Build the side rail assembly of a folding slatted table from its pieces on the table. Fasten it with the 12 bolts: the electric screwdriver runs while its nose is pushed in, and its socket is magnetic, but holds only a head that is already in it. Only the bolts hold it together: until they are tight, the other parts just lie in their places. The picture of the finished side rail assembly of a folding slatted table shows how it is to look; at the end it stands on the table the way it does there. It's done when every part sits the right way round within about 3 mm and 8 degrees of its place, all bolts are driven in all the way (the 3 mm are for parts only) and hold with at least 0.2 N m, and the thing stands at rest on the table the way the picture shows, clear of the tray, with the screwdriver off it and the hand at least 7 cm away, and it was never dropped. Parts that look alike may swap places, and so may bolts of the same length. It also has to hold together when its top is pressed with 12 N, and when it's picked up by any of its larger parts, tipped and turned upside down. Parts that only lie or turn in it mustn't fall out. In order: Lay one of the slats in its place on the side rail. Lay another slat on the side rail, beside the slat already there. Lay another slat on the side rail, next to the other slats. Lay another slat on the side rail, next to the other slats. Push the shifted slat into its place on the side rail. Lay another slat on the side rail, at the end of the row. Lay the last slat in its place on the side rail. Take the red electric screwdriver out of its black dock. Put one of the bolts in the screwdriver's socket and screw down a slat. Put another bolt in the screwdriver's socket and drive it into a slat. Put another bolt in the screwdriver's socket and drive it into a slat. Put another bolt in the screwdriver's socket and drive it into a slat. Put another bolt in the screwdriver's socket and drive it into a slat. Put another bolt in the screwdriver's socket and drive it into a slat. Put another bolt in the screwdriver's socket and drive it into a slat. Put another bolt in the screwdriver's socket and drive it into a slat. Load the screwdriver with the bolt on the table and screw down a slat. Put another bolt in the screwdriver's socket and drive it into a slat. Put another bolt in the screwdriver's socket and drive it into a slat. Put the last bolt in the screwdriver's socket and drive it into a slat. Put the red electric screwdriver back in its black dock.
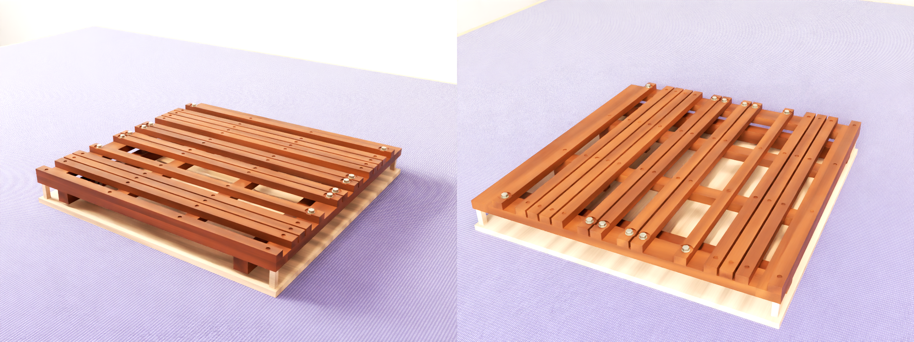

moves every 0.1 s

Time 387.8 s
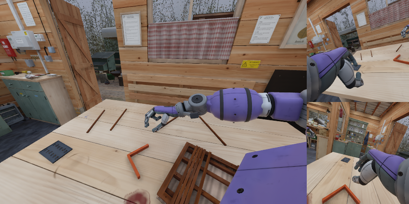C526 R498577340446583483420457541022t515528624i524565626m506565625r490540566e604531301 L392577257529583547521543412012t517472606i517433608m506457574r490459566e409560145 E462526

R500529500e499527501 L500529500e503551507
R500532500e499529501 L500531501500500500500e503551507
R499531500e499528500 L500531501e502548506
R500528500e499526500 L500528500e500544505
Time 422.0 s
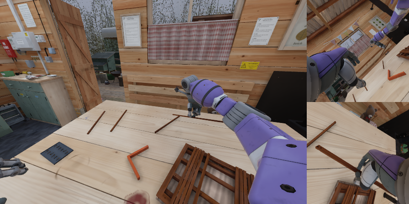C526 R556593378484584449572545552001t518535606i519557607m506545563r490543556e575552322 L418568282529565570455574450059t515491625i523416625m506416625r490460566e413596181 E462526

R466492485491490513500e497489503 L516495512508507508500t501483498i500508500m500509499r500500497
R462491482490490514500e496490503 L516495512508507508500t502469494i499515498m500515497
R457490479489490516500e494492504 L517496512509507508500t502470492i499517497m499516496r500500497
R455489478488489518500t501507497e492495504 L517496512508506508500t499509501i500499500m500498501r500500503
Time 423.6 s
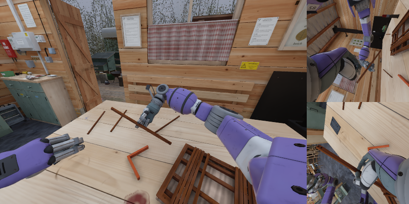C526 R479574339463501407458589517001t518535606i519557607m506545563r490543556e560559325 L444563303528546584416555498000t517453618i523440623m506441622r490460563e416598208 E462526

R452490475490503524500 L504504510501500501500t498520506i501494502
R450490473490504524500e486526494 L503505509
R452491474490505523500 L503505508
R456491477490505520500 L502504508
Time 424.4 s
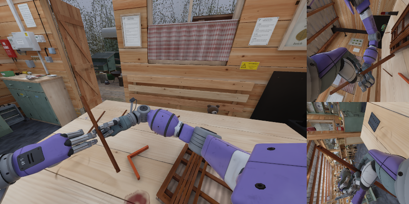C526 R446565322466460415419558505001t518535606i519557607m506545563r490543556e546578320 L446567311528545585416554499024t515473624i524434625m506433626r490460566e419599213 E462526

Rt501507497 L503503507
R500500500 L502503506
L501503504
hold
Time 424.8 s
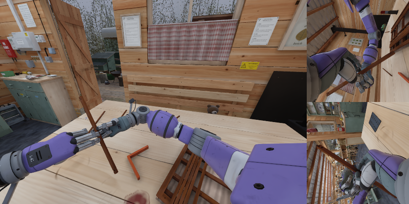C526 R446565321465459415418558506001t519535606i519557607m506545563r490543556e546578319 L447568313528545585416554499024t515473624i524434625m506433626r490460566e420599215 E462526

hold
Ri501493496
hold
hold
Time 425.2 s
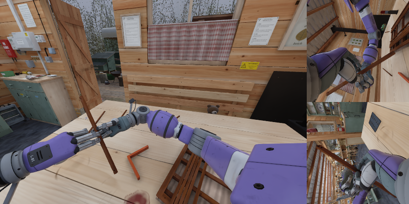C526 R446565321465459415419558506000t519535606i520557607m506545563r490543556e546578320 L447568313528545585416554499024t515473624i524434625m506433626r490460566e420599215 E462526

hold
hold
hold
hold
hold
hold
hold
hold
hold
Rt501507497
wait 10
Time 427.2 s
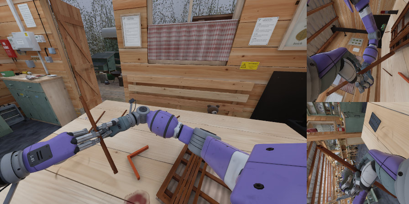C526 R446565321465459415419558506000t519535606i520557607m506545563r490543556e546578320 L447568313528545585416554499024t515473624i524434625m506433626r490460566e420599215 E462526

Ri500493496
hold
hold
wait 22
Rt500508496
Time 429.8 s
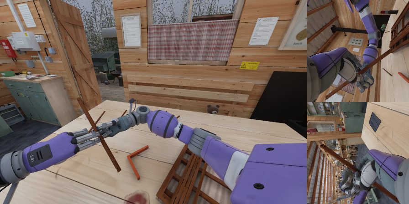C526 R446565321465459415419558506001t519535606i519557607m506545563r490543556e546578320 L447568313528545585416554499024t515473624i524434625m506433626r490460566e420599215 E462526

hold
hold
hold
hold
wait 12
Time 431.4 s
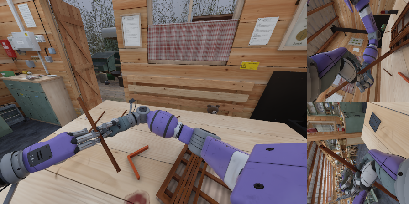C526 R446565321465459415419558506001t519535606i519557607m506545563r490543556e546578320 L447568313528545585416554499024t515473624i524434625m506433626r490460566e420599215 E462526

Ri501494497
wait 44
Ri501493496
hold
hold
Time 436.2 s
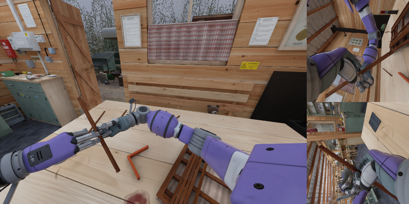C526 R446565321465459415419558506001t518535606i518557607m506545563r490543556e546578320 L447568313528545585416554499024t515473624i524434625m506433626r490460566e420599215 E462526

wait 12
Rt500508496
hold
hold
hold
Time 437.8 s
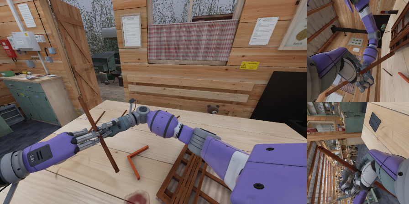C526 R446565321465459415419558506000t518535606i518557607m506545563r490543556e546578320 L447568313528545585416554499024t515473624i524434625m506433626r490460566e420599215 E462526

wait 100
L501500501501500500500
L502502504504500497500
L504504508507500494500
L505505509506500494500
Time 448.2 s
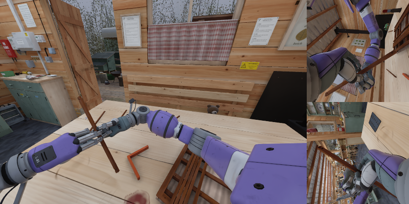C526 R446565322465459415419558506000t518535606i518557607m506545563r490543556e546578320 L449569315530538587419559503024t515473624i524434625m506433626r490460566e423601215 E462526

L505504508503500497500
L503503507
L502503506501500499500
hold
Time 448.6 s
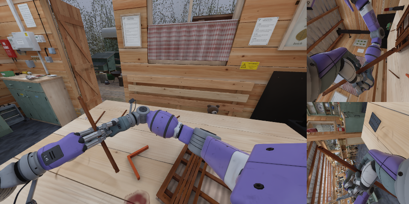C526 R446565322465459415419558506000t518535606i518557607m506545563r490543556e546578320 L450570318531536588420560504024t515473624i524434625m506433626r490460566e426602217 E462526

L500501501500500500500
Lt500499500m500501500
L500500500t500498500i500501500
Lt500494499i500503500m500503499r500500499
Lt501490498i499505499m500505498r500500497
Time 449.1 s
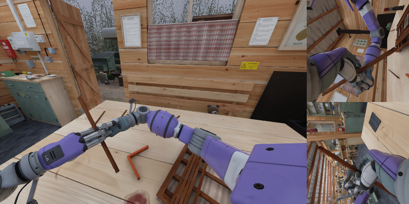C526 R446565322465459415419558506000t518535606i518557607m506545563r490543556e546578320 L450571318531536588420560504021t515470624i524435625m506435625r490460566e427602217 E462526

Lt501490498i499505499m500506498
Lt501493498i500504499r500500497
Ri501494497 Lt500495498i500503499m500503499r500500497
Lt500497499m500501500
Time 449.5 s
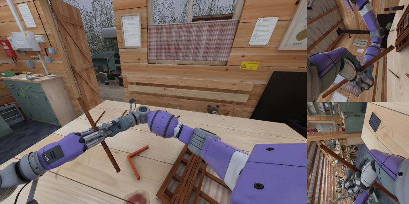C526 R446565321465459415419558506001t518535606i518557607m506545563r490543556e546578320 L450571318531536588420560504009t516463623i523439624m506440624r490459562e427602217 E462526

Lt500496499m500502500r500500497
Lt500495499r500499497
Li500502500
Lt500494499i500503500r500499497
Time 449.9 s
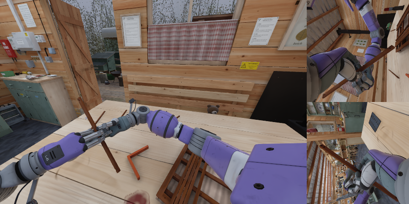C526 R446565322465459415419558506000t518535606i518557607m506545563r490543556e546578320 L450571318531536588420560504008t516463623i523440624m506440624r490459558e427602217 E462526

Lm500502499
Li499504499m500503499r500499498
Lt501493498m500504499
Lr500499499
Li500504499
Lt501492498
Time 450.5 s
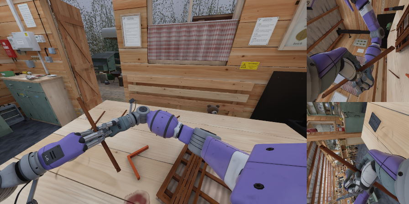C526 R446565322465459415419558506000t518536606i518557607m506545563r490543556e546578320 L450570318531536588420560504007t516463623i523441625m506441624r490457556e427602217 E462526

hold
hold
Li499505499
hold
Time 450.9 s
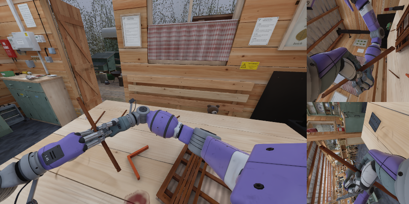C526 R446565322465459415419558506000t518536606i518557607m506545563r490543556e546578320 L450570318531536588420560504007t516463624i523441625m506441624r490457555e427602217 E462526

hold
Lt501491497
hold
Rt500504498i501497498
Rt499500500i500499500
Rt500499500i500501500
Rt500498500i500502500
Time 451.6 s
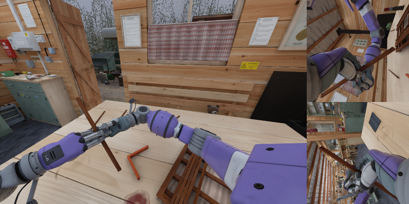C526 R446565322465459415419558506002t518535607i518558608m506545563r490543556e546578320 L450571318531536588420560504007t516463624i523441625m506441624r490457555e427602217 E462526

hold
hold
Rt500495501i499505500m500500501
Rm500499505r500498505
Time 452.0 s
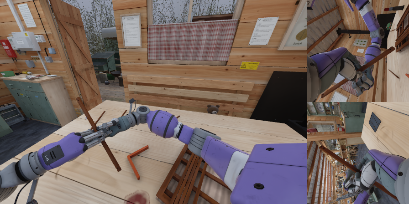C526 R446565322465459415419558506004t518533606i519559607m506545563r490543556e546578320 L450570318531536588420560504007t516463624i523441625m506441624r490457555e427602217 E462526

Rt499497500m500500506r500499505
Rm500500506r500499505
Rt500498499i500503500m500500506r500499505
Rt500498500m500499505r500499505
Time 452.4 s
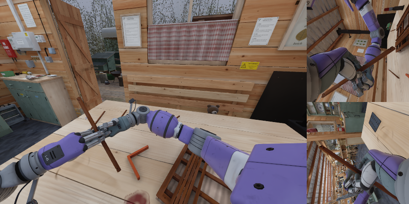C526 R446565321465459415419558506010t517529606i518565608m506544570r490541562e546578320 L450570318531536588420560504007t516463624i523441625m506441624r490457555e427602217 E462526

Rt500498500m500500502
Rm500500502
R502502504
R505505512
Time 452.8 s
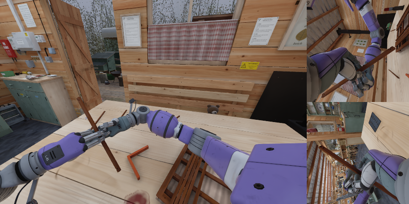C526 R446566322465459415419558506013t518527606i518567608m506544574r490540566e546578320 L450570318531536588420560504007t516463624i523441625m506441624r490457555e427602217 E462526

R507508518
R509511521
R514512522506502501500
R521510520515505502500e516491504
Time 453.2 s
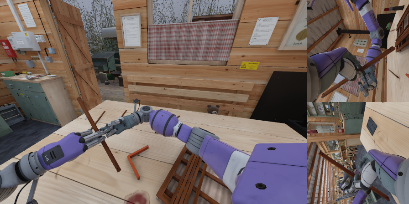C526 R450570330465461415418557508013t517527606i518567608m506544574r490540566e545577320 L450571318531536588420560504007t516463624i523441625m506441624r490457555e427602217 E462526

R527506517524507503500
R529502511531508503500
R529501507534508504500
R530500505536507504500
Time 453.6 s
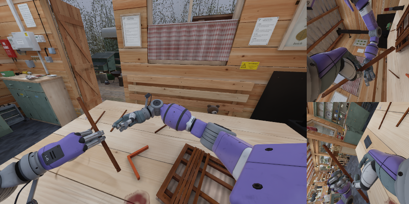C526 R462573336456497410418543539013t517527606i518567608m506544574r490540566e560572320 L450570318531536588420560504007t516463624i523441625m506441624r490457555e427602217 E462526

R529500503535506504500
R530499503536505505500
R531499503536503504500e542479488
R530499504535502504500
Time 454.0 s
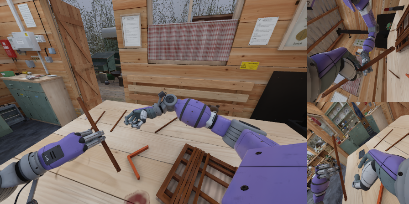C526 R474575338449538423420512559013t517527606i518567608m506544574r490540566e577565316 L450571318531536588420560504007t516463624i523441625m506441624r490457555e427602217 E462526

R531499505536501503500
R530501504535500503500
R527501503533500502500
R524501502529499501500 Lt502492497
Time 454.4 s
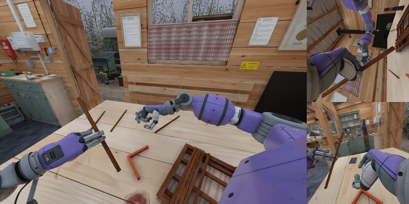C526 R486576341445569453421477557013t517527606i518567608m506544574r490540566e593553309 L450570318531536588420560504007t516463624i523441625m506441624r490457555e427602217 E462526

R519501500525498501500
R517501501523498500500e512439490
R516502501521499499500e508457489 Le499500500
R514501502516500500500 Lt501492498
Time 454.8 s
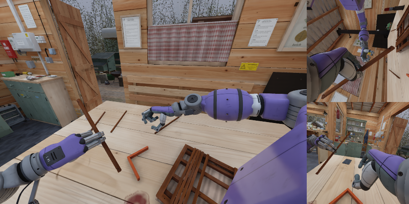C526 R495577341446581478421459545013t517527606i518567608m506544574r490540566e600532303 L451572318532536588420560504007t517463623i523441625m506441624r490457555e428603216 E462526

R508504500507500499500
hold
Lt500491497m500504499
hold
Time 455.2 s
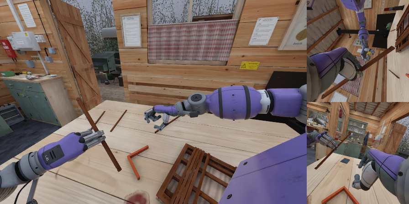C526 R496577342446583483420457542013t517527606i518567608m506544574r490540566e600529302 L450570318531536588420560504007t517463624i523441625m507441624r490457555e426602217 E462526

hold
hold
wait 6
Lt501492497
hold
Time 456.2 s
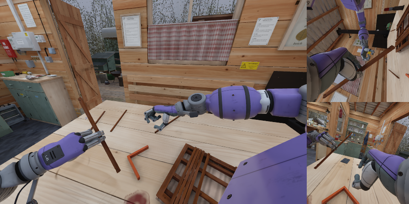C526 R496577342446583483420457542013t517527606i518567608m506544574r490540566e600529302 L450570318531536588420560504007t516463624i523441625m507441625r490457555e426602217 E462526

hold
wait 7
Lm499505498
hold
hold
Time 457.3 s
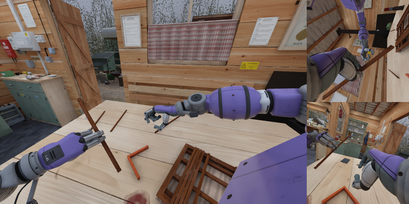C526 R496577342446583483420457542013t517527606i518567608m506544574r490540566e600529302 L450570318531536588420560504007t517463623i523441625m506442625r490457555e426602217 E462526

Lm500504498
hold
hold
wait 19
Lt500492498
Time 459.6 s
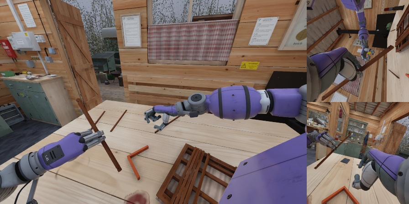C526 R496577342446583483420457542013t517527606i518567608m506544574r490540566e600529302 L450570318531536588420560504007t517463623i523441625m507442625r490457555e426602217 E462526

hold
hold
Lt500491497
hold
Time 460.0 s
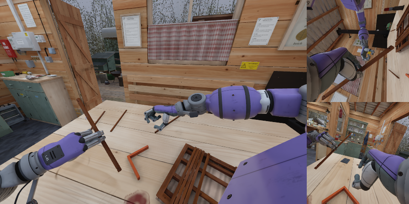C526 R496577342446583483420457542013t517527606i518567608m506544574r490540566e600529302 L450570318531536588420560504007t516464624i523441625m506442625r490457555e426602217 E462526

hold
Li499505498
hold
hold
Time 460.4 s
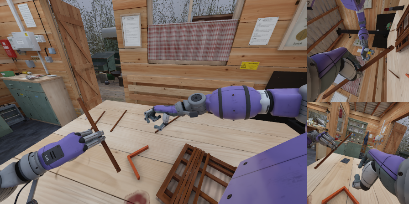C526 R496577342446583483420457542013t517527606i518567608m506544574r490540566e600529302 L450570318531536588420560504007t516464624i523441625m507442625r490457555e426602217 E462526

hold
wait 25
Li500504499
hold
hold
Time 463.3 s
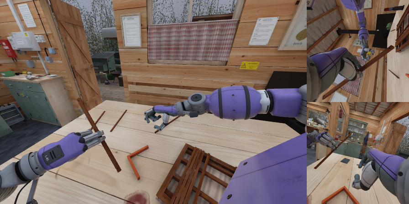C526 R496577342446583483420457542013t517527606i518567608m506544574r490540566e600529302 L450570318531536588420560504007t516463624i524441625m507442625r490457555e426602217 E462526

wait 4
E504501
E522508
E553518
E588530
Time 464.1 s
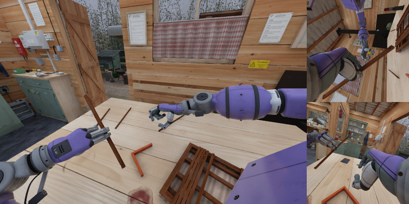C528 R499577345446583485422457544013t517527606i518567608m506544574r490540566e602529302 L452571322534536587420560507007t516463624i524441625m507442625r490457555e425603222 E466528

Lm499505498 E616540
E631545
E631545
E614539
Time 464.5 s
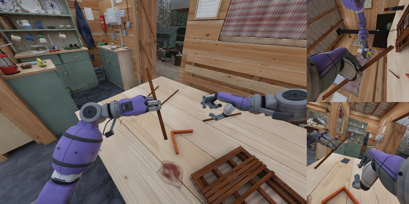C537 R554572328445583512451457576013t517527606i518567608m506544574r490540566e625524241 L502566330571536561433560543007t516463624i524441625m506442625r490457555e432598254 E496538

E584529
Li499505498
hold
hold
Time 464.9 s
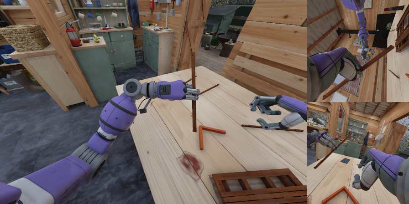C543 R587573306452583530480457588013t517527606i518567608m506544574r490540566e624525201 L538567325587536533451560563007t516464624i523441625m506442625r490457555e446599277 E512544

hold
hold
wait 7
B497498497
B491494492
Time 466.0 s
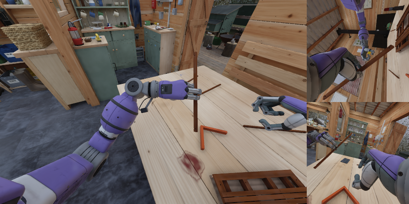C544 R588573304453583530481457588013t517527606i518567608m506544574r490540566e624525198 L540567324588536532452560564007t516464624i523441625m506442625r490457555e447599278 E512544

B483489485
R501499498501500500500 B475484478
B468480472
B461476466
